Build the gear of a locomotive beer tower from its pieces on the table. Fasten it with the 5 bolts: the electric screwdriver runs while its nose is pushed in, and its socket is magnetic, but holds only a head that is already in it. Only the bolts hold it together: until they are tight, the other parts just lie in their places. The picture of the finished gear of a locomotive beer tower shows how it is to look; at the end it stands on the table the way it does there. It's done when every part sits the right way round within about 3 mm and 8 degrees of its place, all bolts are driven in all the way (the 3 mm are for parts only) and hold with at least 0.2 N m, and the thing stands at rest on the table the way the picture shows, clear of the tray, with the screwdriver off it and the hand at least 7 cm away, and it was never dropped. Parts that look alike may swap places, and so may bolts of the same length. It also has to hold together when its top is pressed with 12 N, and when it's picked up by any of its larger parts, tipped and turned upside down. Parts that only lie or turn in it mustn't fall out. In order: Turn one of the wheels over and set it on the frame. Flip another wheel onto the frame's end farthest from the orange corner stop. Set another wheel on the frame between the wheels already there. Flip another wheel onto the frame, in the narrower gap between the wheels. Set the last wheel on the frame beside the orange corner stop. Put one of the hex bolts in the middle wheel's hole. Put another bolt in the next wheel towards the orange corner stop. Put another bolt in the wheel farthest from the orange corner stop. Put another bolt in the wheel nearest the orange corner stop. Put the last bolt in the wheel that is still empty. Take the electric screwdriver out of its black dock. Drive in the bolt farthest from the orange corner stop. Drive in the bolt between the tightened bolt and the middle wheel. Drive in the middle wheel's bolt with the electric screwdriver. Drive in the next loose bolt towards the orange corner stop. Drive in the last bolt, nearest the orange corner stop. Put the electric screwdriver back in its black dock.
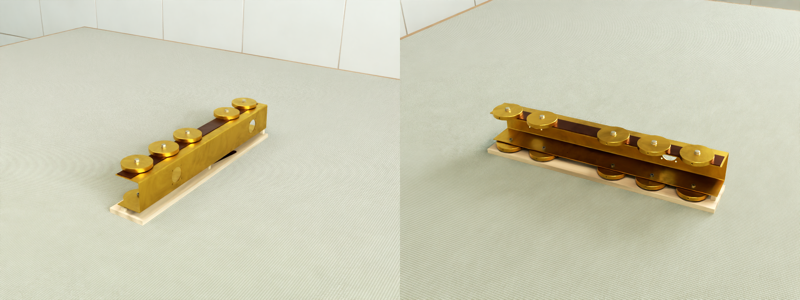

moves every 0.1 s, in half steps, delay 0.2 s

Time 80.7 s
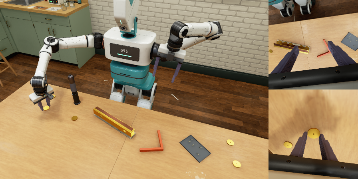C539 R362708458484597520439506421038e372627517 L540640443474597499593525473076e615594488

R572446483500484464500 L433536492503488553500
R574452479497484462500 L432536491503490553500
R577456479495482461500 L430538490505492551500
R577460482492482461500 L429538491506492549500
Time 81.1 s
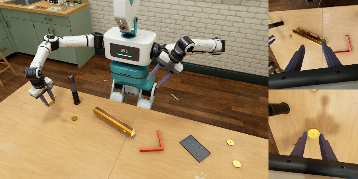C539 R377696455508598518453520414038e372625517 L526648441439579498578560482054e624619484

R577464482492482461500e503500495 L427536490506492549500
R575466480490484460500 L423534490506492549500
R577468479488484461500 L420534490507492548500
R578472480485484461500 L419532492508494546500
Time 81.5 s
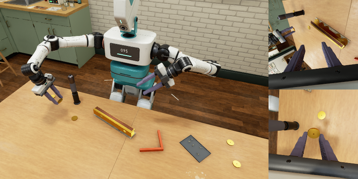C539 R394687450535593514472525407038e373625515 L510657439414550497551586489054e623653480

R581472479484484463500 L416532490507496543500
R582472478482486462500 L413532490508496542500
R584474479482488462500 L413528490506498538500
R585478480479488462500e499522497 L413524490505498532500
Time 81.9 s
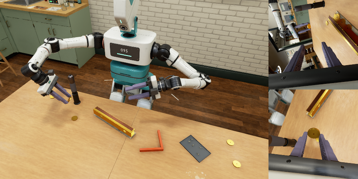C539 R411681445558581509490518402038e373630514 L491663438402519496519598497054e613677482

R585478480478488464500 L418518489505498525500
R583476480478490464500 L429514491503498517500
R584478479477492463500 L446510495
R584482479476492465500 L463508497501500503500
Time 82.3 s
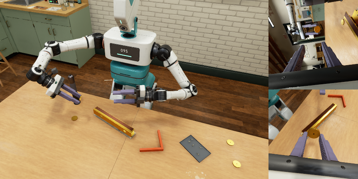C539 R430676441578563504502503400038e373635513 L473667436400499496499600500054e596694481

R587482481476494467500 L482506498500500500500
R588484484478496468500
R578486487480498472500e507532493
R566490491483498479500
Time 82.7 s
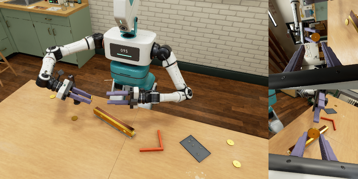C539 R449672437591541498505484401038e375645511 L467668436400498496498600501054e592695479

R551494495489498488500
R534496499494500494500 L500500500
R517498499
hold
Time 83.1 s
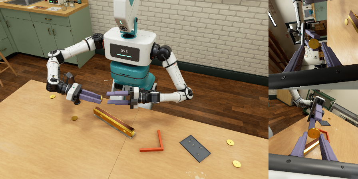C539 R460671435595531496504474403038e376649510 L468668436400498495498600500054e592695478

hold
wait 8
R502500501499500497500
hold
R500500500500500500500
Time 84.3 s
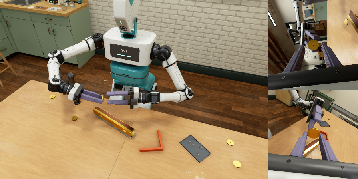C539 R461671435595531496504474403038e376649510 L468668436400498495498600501054e592695478

hold
hold
hold
hold
